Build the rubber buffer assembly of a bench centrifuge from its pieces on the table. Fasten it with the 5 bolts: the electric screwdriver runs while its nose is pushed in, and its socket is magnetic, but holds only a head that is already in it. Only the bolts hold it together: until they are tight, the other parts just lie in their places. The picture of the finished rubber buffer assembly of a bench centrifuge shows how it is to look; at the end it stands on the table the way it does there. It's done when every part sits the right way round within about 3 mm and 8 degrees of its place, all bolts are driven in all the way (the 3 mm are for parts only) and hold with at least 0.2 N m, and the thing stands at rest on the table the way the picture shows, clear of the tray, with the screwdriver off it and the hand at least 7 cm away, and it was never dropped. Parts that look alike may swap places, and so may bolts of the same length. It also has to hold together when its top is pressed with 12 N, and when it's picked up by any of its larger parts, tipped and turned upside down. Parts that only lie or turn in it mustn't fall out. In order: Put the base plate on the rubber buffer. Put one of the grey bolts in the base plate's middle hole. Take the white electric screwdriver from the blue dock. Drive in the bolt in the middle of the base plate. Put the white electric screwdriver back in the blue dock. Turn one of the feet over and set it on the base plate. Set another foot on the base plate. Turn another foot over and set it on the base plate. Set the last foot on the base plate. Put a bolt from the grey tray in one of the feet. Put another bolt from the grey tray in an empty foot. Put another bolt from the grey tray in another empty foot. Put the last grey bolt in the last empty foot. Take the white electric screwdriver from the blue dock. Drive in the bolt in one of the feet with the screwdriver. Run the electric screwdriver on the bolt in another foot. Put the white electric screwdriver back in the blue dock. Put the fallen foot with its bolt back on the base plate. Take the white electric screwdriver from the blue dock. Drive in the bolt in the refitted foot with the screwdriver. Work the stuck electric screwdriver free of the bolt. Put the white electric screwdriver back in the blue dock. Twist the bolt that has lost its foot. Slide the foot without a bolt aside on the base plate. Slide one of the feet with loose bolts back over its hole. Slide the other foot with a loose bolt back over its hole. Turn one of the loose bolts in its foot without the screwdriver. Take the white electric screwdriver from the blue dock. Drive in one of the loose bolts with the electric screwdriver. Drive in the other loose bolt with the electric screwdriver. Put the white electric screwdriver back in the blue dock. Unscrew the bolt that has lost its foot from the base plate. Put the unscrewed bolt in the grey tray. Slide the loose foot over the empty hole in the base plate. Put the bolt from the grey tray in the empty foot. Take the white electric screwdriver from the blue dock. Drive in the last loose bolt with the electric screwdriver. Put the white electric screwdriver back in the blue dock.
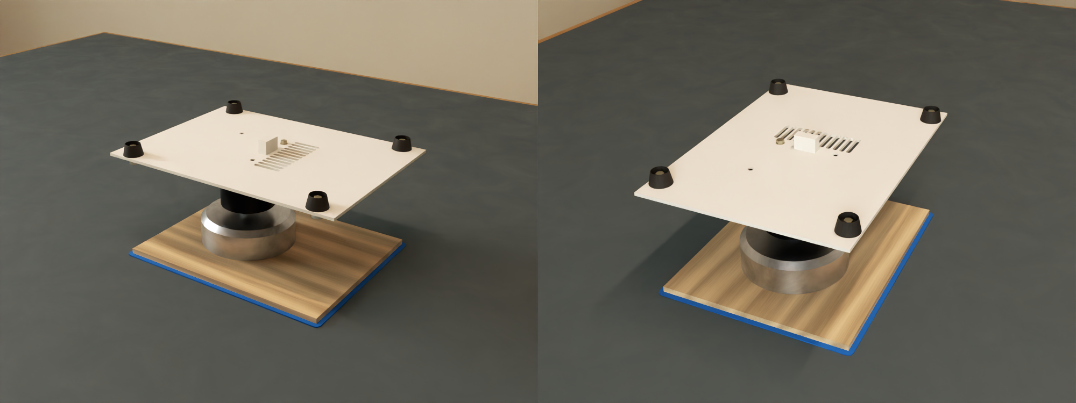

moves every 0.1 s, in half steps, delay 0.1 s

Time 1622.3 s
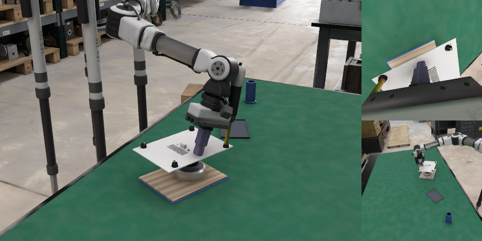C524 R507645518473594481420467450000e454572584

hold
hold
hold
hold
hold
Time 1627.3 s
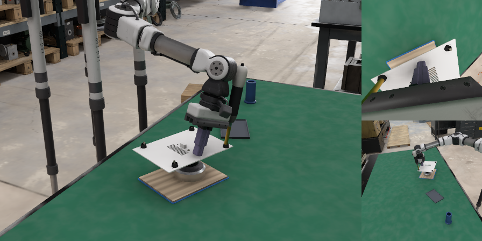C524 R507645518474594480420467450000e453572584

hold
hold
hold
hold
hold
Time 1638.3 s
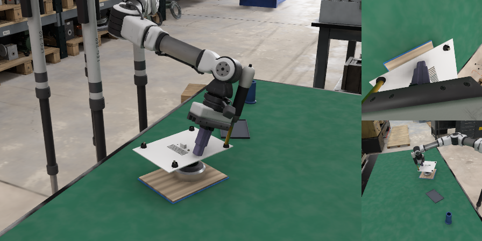C524 R507645518467592477422460451000e456572584

hold
hold
hold
hold
hold
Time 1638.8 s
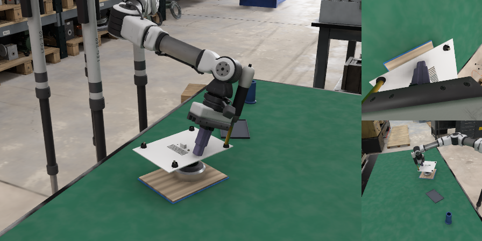C524 R507645518467592477422460451000e456572584

hold
hold
hold
hold
hold
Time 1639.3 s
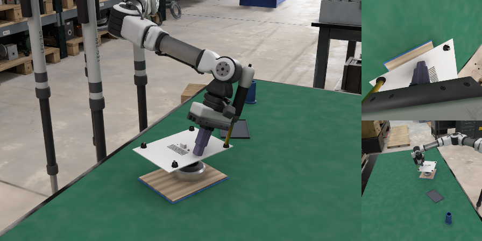C524 R507645518467592477422460451000e456572584

hold
hold
hold
hold
hold
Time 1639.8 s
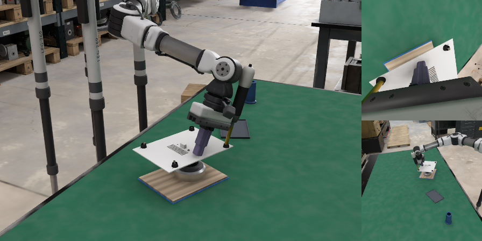C524 R507645518467592477422460451000e456572584

hold
hold
hold
hold
hold
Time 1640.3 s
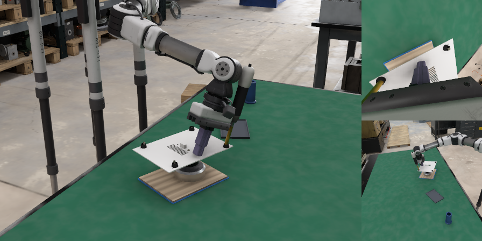C524 R507645518467592477422460451000e456572584

hold
hold
hold
hold
hold
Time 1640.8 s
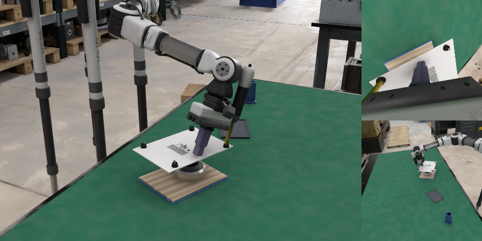C524 R507645518467592477422460451000e456572584

hold
hold
hold
hold
hold
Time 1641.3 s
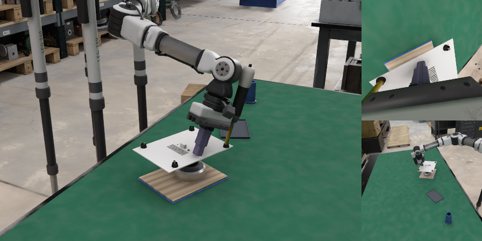C524 R507645518468592477422461451000e456572584

hold
hold
hold
R496556502502498504500
R496554502503498502500
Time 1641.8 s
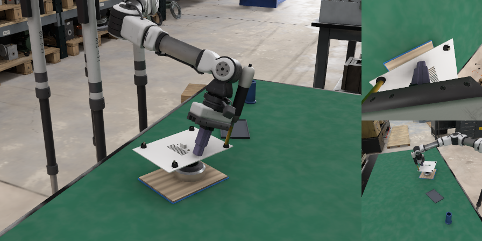C524 R507645518468592477422461451000e456572584

R498552503504500501500
R496552505504500501500
R496550505506500499500
hold
R498548503507500498500
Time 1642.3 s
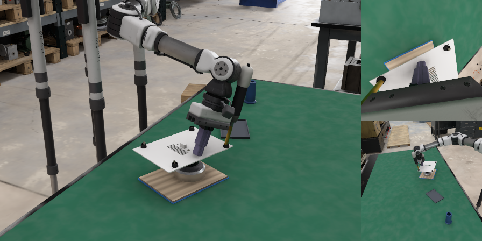C524 R507645518469593478422462451000e455572584

hold
hold
hold
hold
hold
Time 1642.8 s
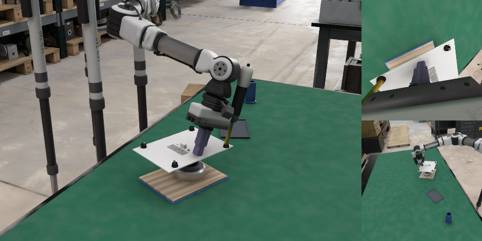C524 R507645518470593479421463450000e455572584

hold
hold
hold
hold
hold
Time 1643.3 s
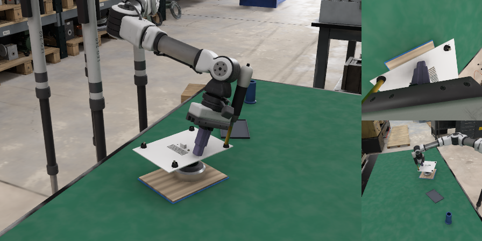C524 R507645518470593479421463450000e455572584

hold
hold
R498546503505500496500
R498544503506498495500
R496542502506498495500
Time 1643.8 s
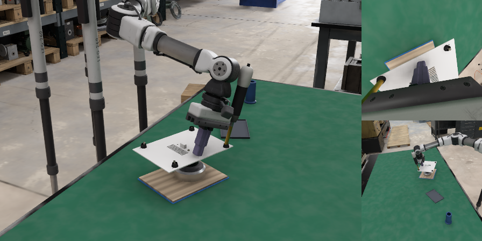C524 R507645518471594480421465450000e454572584

R496540502508500496500
R496538502506500495500
R496536502506500495500
R496534502506500495500
R496532502506500495500
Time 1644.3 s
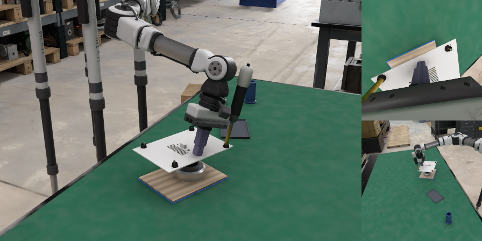C524 R507645518475595483420470449000e453572584

R496532502505500496500
hold
hold
hold
hold
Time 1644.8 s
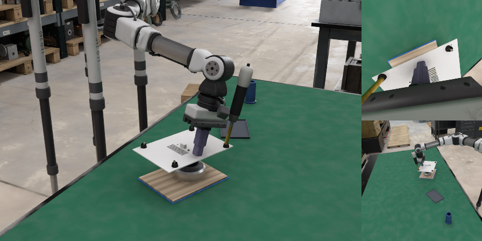C524 R507645518477596484419472448000e452573584

hold
hold
hold
hold
hold
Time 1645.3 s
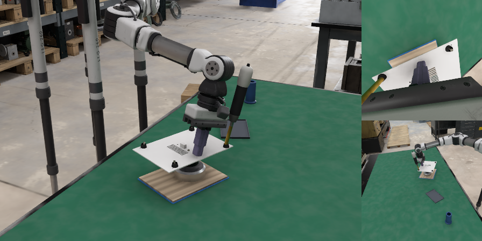C524 R507645518477596484419472448000e452573584

hold
hold
R496528502504500498500
R496526502505500496500
R496522502506500495500
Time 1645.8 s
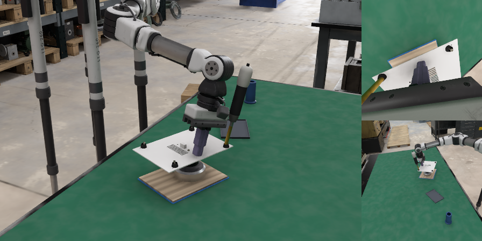C524 R507645518479597485419474448000e452573584

R499520502506500495500
R499518502506500495500
R497514500506500495500
R497512500505500494500
R499510502505500494500
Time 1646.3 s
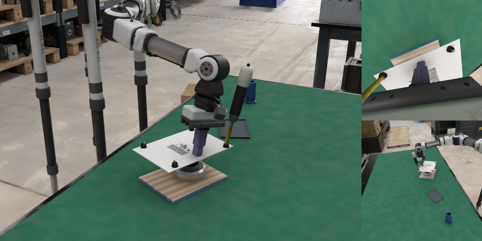C524 R507645518484598489418481447000e450574584

R499508502
hold
hold
hold
hold
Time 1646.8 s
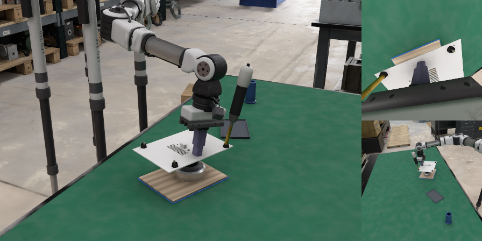C524 R507645518486599490417483447000e449574585

hold
hold
hold
hold
hold
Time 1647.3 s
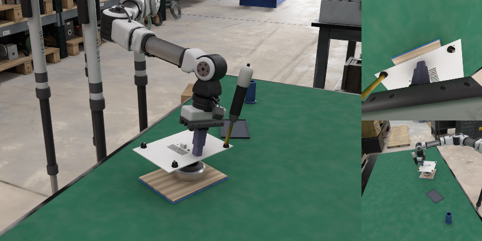C524 R507645518486599490417483447000e449574585

hold
hold
hold
hold
hold
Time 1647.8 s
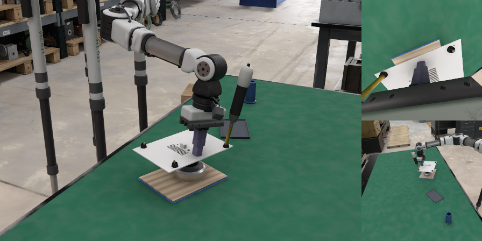C524 R507645518486599490417483447000e449574585

hold
hold
hold
hold
hold
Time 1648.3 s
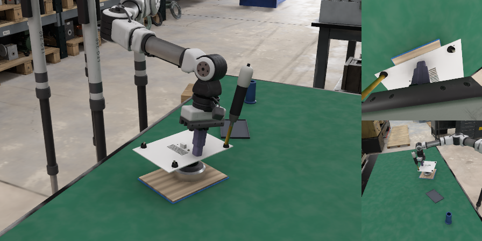C524 R507645518486599490417483447000e449574585

hold
hold
hold
hold
hold
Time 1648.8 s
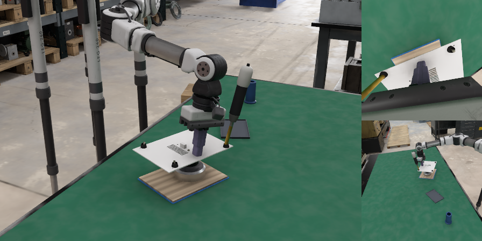C524 R507645518486599490417483447000e449574585

hold
hold
hold
hold
hold
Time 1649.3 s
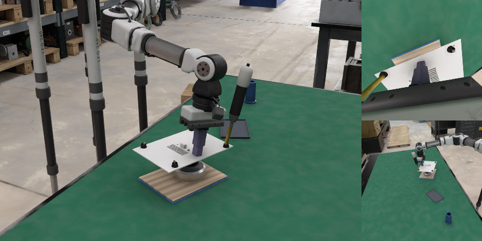C524 R507645518486599490417483447000e449574585

hold
hold
hold
hold
hold
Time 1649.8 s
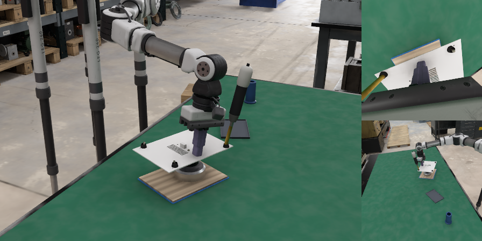C524 R507645518486599490417483447000e449574585

hold
hold
hold
hold
hold
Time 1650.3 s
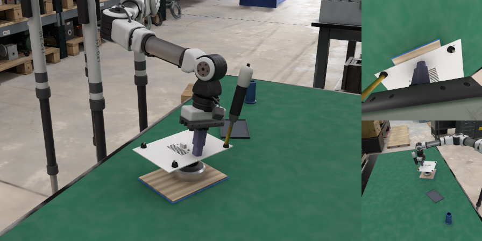C524 R507645518486599490417483447000e449574585

hold
hold
hold
hold
hold
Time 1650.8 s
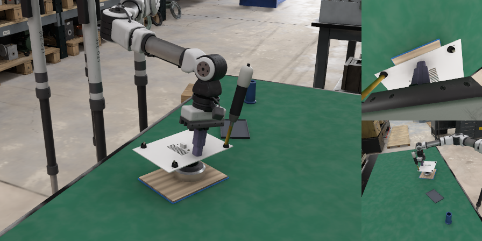C524 R507645518486599490417483447000e449574585

hold
hold
hold
hold
hold
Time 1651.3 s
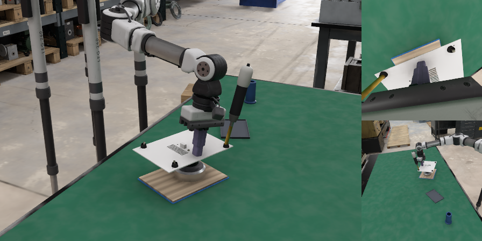C524 R507645518486599490417483447000e449574585

hold
hold
hold
hold
hold
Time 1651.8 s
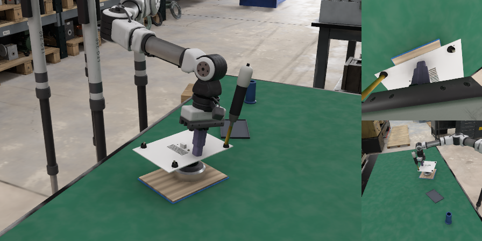C524 R507645518486599490417483447000e449574585

hold
hold
hold
R497506500
R497504500
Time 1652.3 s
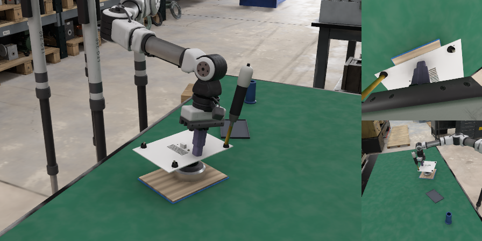C524 R507645518486599490417483447000e449574585

R497498500503500500500
R496492499
R496478499501500498500
R498464499501500498514
R500448497501500498508
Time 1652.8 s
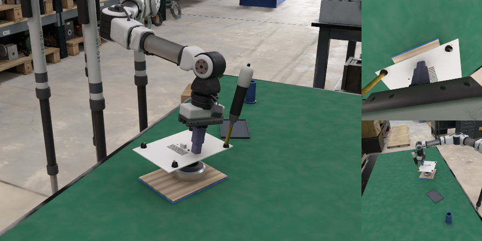C524 R506641518487599492417484446000e449572585

R502438497501500498510
R501430498
R502424501500500500506
R502420501501500498500
R504420501501500498509
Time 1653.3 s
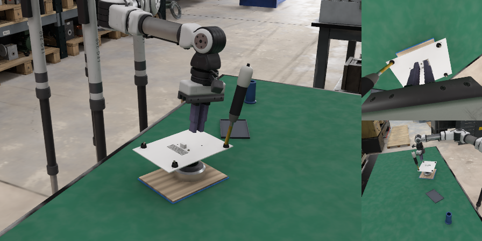C524 R506624518488599492417485446015e448563585

R506420502
R509420504500500500508
R512418504
R514418505500500500509
R514422508
